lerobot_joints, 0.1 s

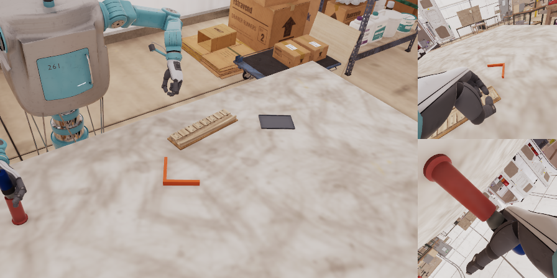R joints 54 64 -79 106 -50 -54 33, 601 -384 149, 77 -64 0, 64 77 4, 96, tips 15 -13 123, 21 103 125, 4 106 126. L joints -26 67 32 137 69 -57 43, 392 306 162, 0 -41 -91, -100 -1 0, 0, tips 18 -36 106, 18 -58 107, 7 -43 74. Torso joints 256. Base. Camera 1556 -378 1060, -61 47 -64, 58 81 6
{"right_j1.pos": 53.7, "right_j2.pos": 64.4, "right_j3.pos": -79.4, "right_j4.pos": 105.8, "right_j5.pos": -49.8, "right_j6.pos": -53.6, "right_j7.pos": 33.1, "right_grip.pos": 100, "right_thumb_x.pos": 15.4, "right_thumb_y.pos": -12.7, "right_thumb_z.pos": 122.9, "right_index_x.pos": 21.4, "right_index_y.pos": 102.8, "right_index_z.pos": 125.2, "right_middle_x.pos": 4.4, "right_middle_y.pos": 106.0, "right_middle_z.pos": 125.5, "left_j1.pos": -25.9, "left_j2.pos": 67.0, "left_j3.pos": 32.2, "left_j4.pos": 137.3, "left_j5.pos": 69.3, "left_j6.pos": -56.8, "left_j7.pos": 42.6, "left_grip.pos": 0, "left_thumb_x.pos": 17.7, "left_thumb_y.pos": -36.0, "left_thumb_z.pos": 106.3, "left_index_x.pos": 18.3, "left_index_y.pos": -58.4, "left_index_z.pos": 107.5, "left_middle_x.pos": 6.6, "left_middle_y.pos": -43.4, "left_middle_z.pos": 74.1, "t1.pos": 256.2, "forward.pos": 0.0, "left.pos": 0.0, "turn_left.pos": 0.0}

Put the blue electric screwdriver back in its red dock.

{"right_j1.pos": 52.0, "right_j2.pos": 65.0, "right_j3.pos": -79.7, "right_j4.pos": 110.5, "right_j5.pos": -49.7, "right_j6.pos": -57.1, "right_j7.pos": 30.7, "right_grip.pos": 100, "right_thumb_x.pos": 15.1, "right_thumb_y.pos": -11.9, "right_thumb_z.pos": 123.8, "right_index_x.pos": 21.5, "right_index_y.pos": 105.3, "right_index_z.pos": 124.5, "right_middle_x.pos": 4.5, "right_middle_y.pos": 106.3, "right_middle_z.pos": 125.5, "left_j1.pos": -25.9, "left_j2.pos": 66.9, "left_j3.pos": 32.2, "left_j4.pos": 137.3, "left_j5.pos": 69.2, "left_j6.pos": -56.8, "left_j7.pos": 42.6, "left_grip.pos": 0, "left_thumb_x.pos": 17.8, "left_thumb_y.pos": -36.0, "left_thumb_z.pos": 106.3, "left_index_x.pos": 18.2, "left_index_y.pos": -58.3, "left_index_z.pos": 107.4, "left_middle_x.pos": 6.5, "left_middle_y.pos": -43.4, "left_middle_z.pos": 73.8, "t1.pos": 256.2, "forward.pos": 0.0, "left.pos": 0.1, "turn_left.pos": 0.0}
